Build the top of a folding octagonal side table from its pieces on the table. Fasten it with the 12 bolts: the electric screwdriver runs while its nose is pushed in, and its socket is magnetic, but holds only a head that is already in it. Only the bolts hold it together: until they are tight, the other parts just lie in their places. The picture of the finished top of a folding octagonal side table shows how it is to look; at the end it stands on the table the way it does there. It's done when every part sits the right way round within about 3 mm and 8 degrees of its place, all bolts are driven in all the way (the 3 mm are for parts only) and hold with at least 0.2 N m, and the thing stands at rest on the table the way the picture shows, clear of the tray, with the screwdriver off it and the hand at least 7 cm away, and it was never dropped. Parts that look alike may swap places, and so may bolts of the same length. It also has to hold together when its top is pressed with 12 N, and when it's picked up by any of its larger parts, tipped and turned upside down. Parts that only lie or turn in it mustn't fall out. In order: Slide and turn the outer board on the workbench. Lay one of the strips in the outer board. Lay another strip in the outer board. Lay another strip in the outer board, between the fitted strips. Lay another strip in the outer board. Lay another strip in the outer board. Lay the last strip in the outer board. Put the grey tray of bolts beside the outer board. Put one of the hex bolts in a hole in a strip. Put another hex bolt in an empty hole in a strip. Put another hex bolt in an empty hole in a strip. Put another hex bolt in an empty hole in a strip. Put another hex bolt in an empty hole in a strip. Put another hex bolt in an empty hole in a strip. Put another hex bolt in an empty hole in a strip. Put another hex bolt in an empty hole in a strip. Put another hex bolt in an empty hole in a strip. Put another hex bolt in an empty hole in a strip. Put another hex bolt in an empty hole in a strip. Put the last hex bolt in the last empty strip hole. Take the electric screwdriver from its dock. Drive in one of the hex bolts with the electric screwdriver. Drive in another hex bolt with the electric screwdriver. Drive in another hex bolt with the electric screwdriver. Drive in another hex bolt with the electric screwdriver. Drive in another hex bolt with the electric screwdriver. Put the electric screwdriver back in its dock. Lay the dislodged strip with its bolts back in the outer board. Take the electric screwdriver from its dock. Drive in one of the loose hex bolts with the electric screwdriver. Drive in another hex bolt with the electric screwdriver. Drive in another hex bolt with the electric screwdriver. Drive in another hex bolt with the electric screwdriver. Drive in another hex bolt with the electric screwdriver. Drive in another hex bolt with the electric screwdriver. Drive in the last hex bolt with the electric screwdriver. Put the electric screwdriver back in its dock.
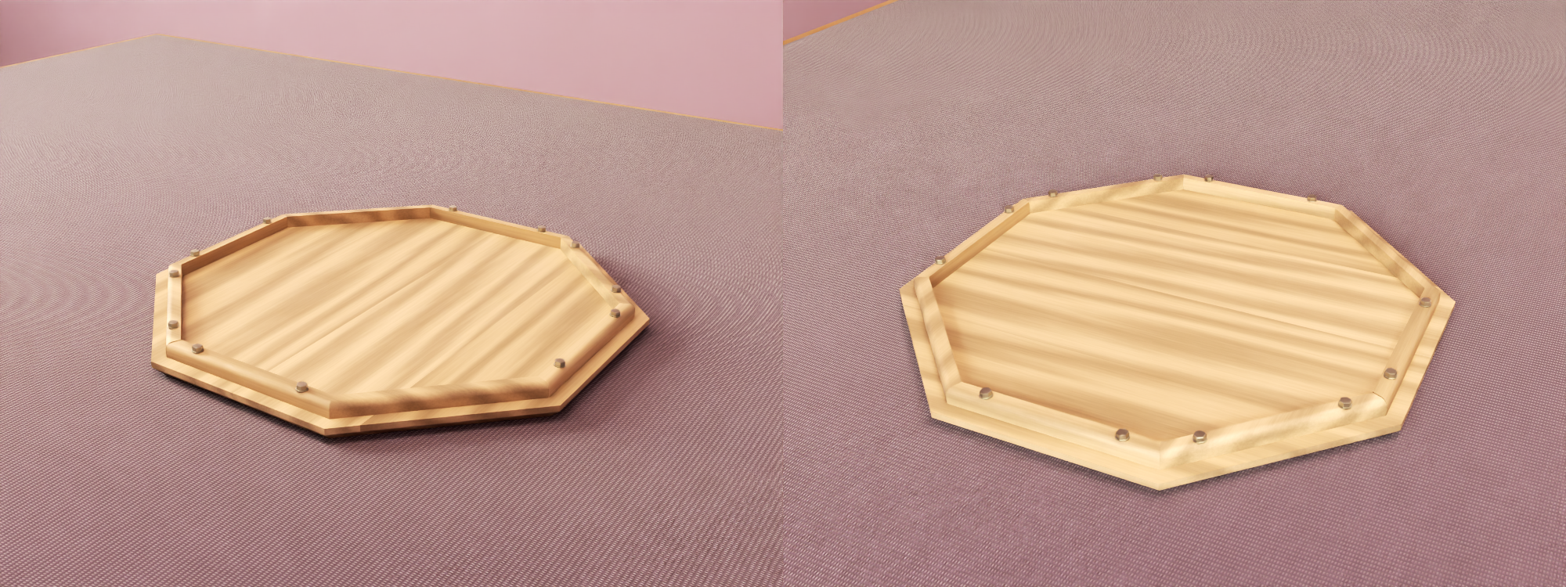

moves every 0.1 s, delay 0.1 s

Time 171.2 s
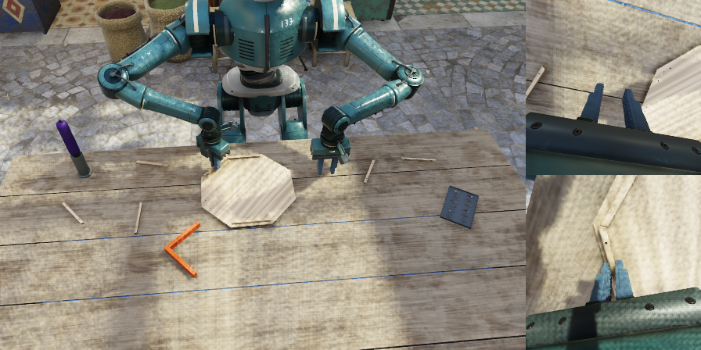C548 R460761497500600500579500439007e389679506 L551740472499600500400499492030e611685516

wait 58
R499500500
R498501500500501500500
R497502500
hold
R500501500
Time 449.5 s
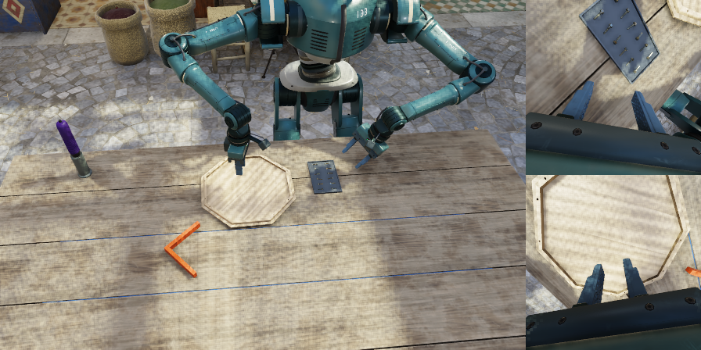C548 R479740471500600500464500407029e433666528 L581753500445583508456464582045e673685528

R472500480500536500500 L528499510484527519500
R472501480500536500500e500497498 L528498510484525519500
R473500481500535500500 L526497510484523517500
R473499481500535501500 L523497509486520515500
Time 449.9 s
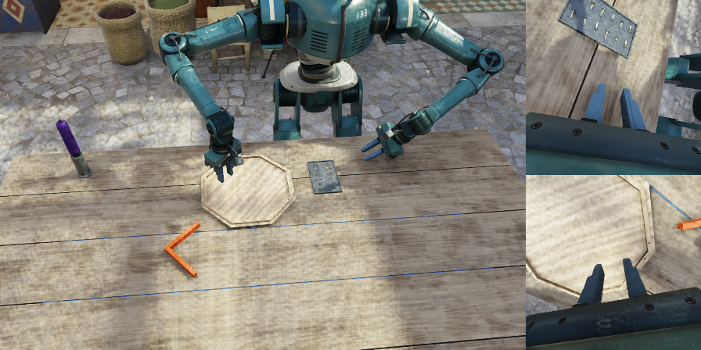C548 R467740462501600501422501437029e433665528 L593752504429569512494478597024e683686543

R473500481500536501500 L517497507489515512500
R473501481500536500500 L511499505493510508500
R474500481499535500500 L506499502496506504500
R474500481499535501500
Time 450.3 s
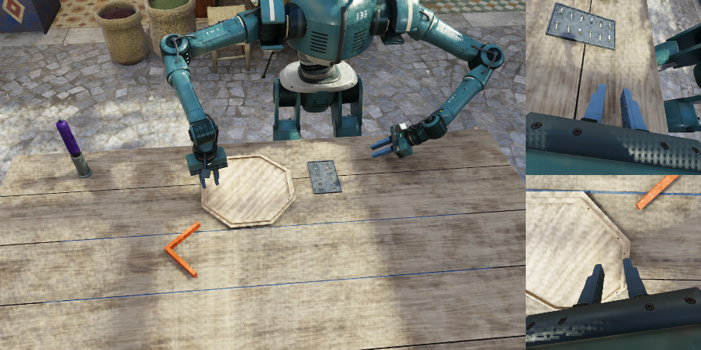C548 R456741454501600500401501484029e435666525 L597751505424563515509487599024e685686549

R475500482500533501500
R479500485500528500500
R484500490500520500500
R489499493500513500500
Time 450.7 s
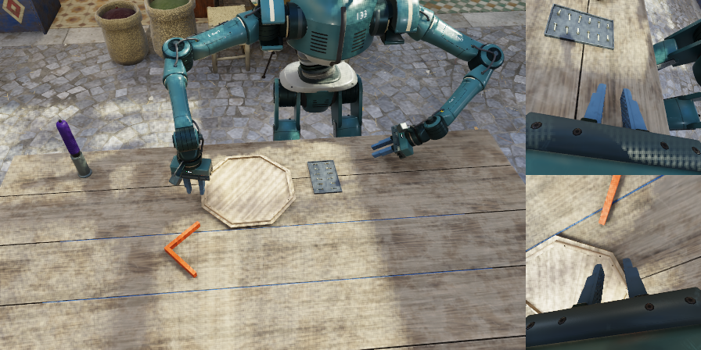C548 R447741449501600500402501521029e437667522 L597751505424563515509487599024e685686549

R494499496500507500500
hold
hold
hold
hold
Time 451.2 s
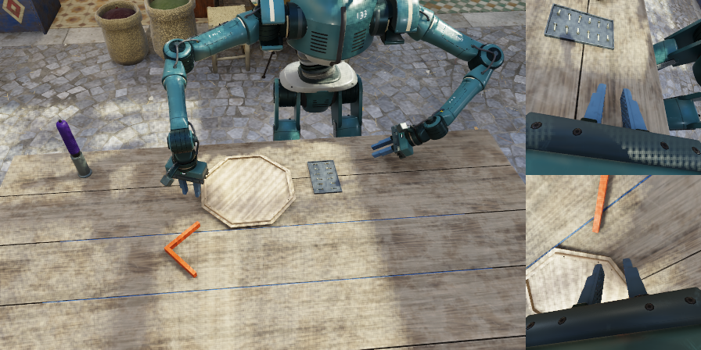C548 R446740448501600500403501524029e437667521 L597751505424563515509487599024e685686549

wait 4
B500498500
B500494500
B500488500
B500482500
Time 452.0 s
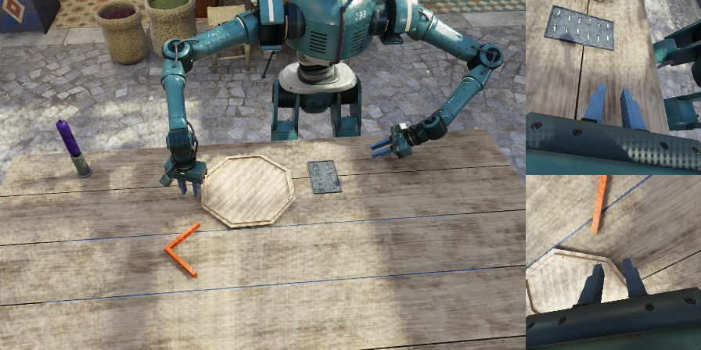C548 R443740448501600500403501524029e435667521 L594751505424563515509487599024e683686549

B500477500
B500473500
B500469500
B500466500
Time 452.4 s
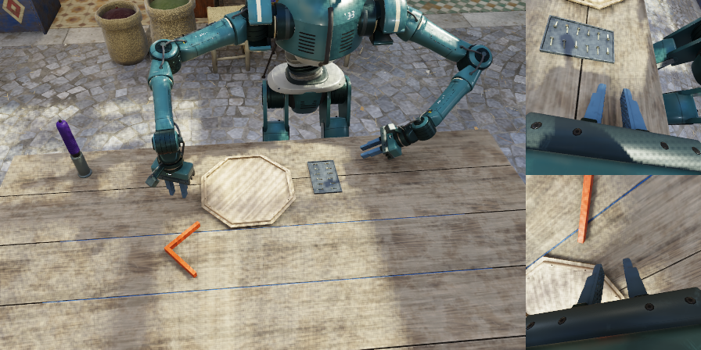C548 R431740447501600500403501524029e424667520 L582751504424563515509487599024e672686548

B499464500
B499463500
B500463500
B500463500
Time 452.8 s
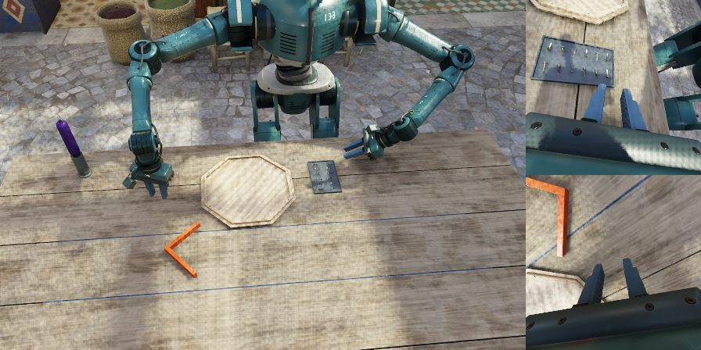C548 R416740445501600500403501524029e409667519 L566751503424563515509487599024e656686546

B500465500
B500467500
B500471500
B500475500
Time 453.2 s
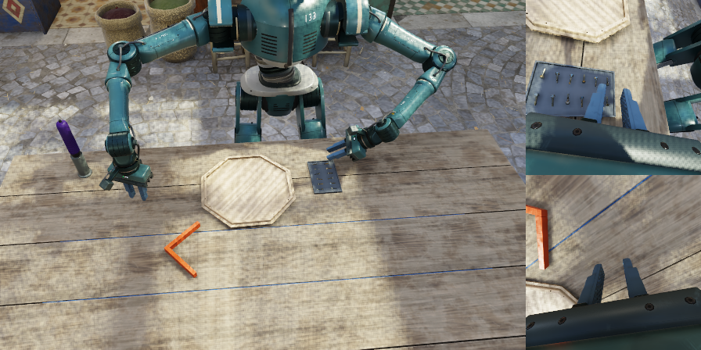C548 R402741444501600500403501524029e395667517 L553751501424563515509487599024e642686545

B500480500
B500485500
B500490500
hold
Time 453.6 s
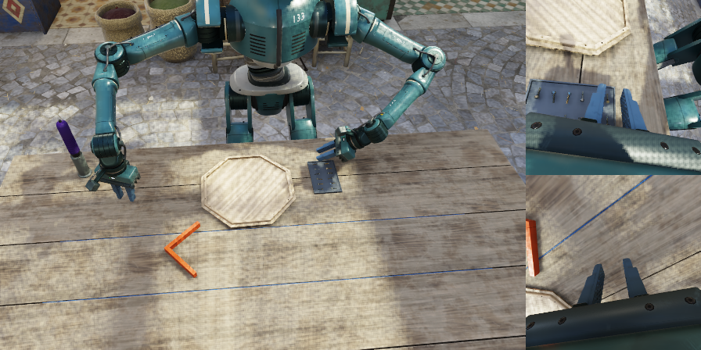C548 R397741444501600500403501524029e388667517 L547751501424563515509487599024e636686544

hold
hold
hold
hold
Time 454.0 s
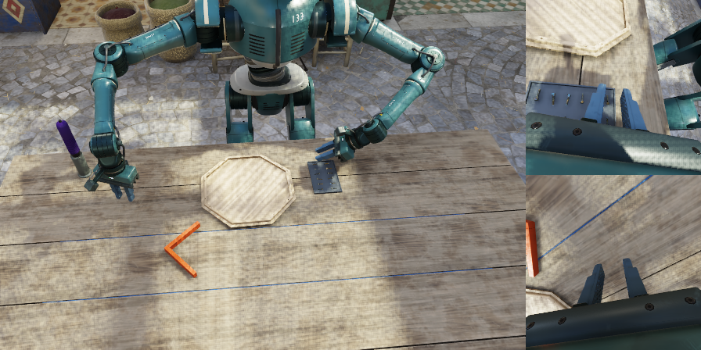C548 R397740444501600500403501524029e388667517 L547751501424563515509487599024e636686544

hold
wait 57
L500500500500500500487
L500502500500499500500
L500504500500497500500
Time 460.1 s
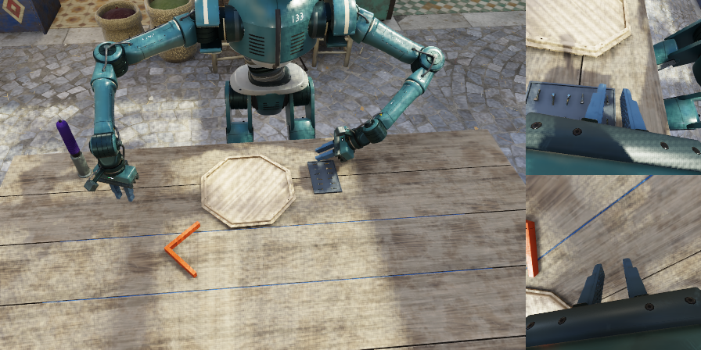C548 R397740444501600500403501524029e388667517 L547751501424563515509487599014e635686545

L500509501501494500500
L500513502501491500500
L500515503501490500500
L500515502500490500500
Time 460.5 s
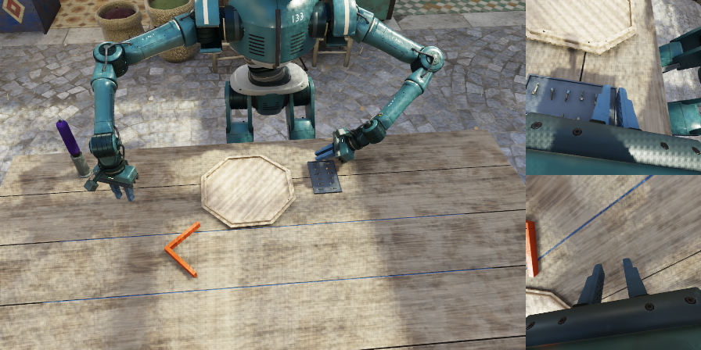C548 R397740444501600500403501524029e388667517 L547756501423563507497486599011e636687547

L500514501500492500500
L500512500500494500500
L500509500
L500507500
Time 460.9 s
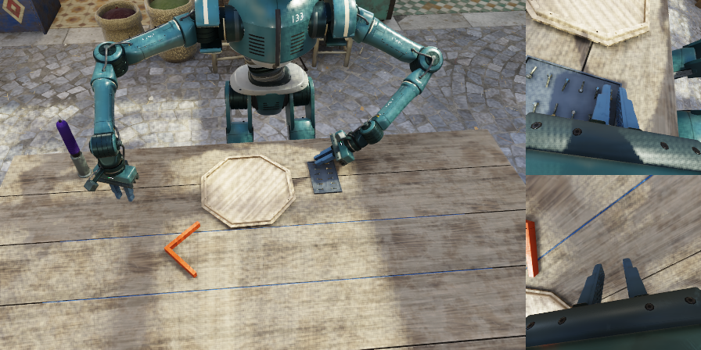C548 R397740444501600500403501524029e388667517 L547762502423563500489486598011e636689549

L500504499
hold
hold
L500500500500500500489
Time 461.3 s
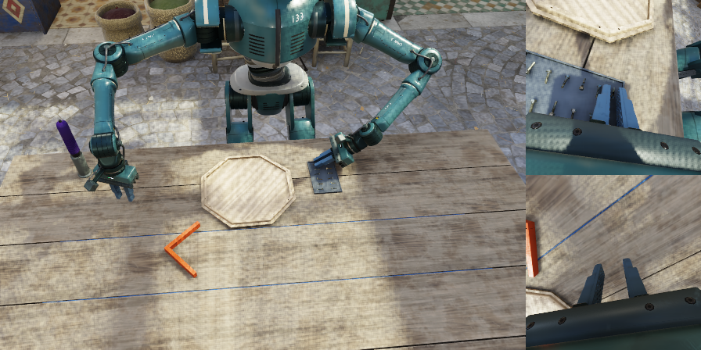C548 R397740444501600500403501524029e388667517 L547763501423563500489486598011e636689549

hold
hold
hold
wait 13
L500498500
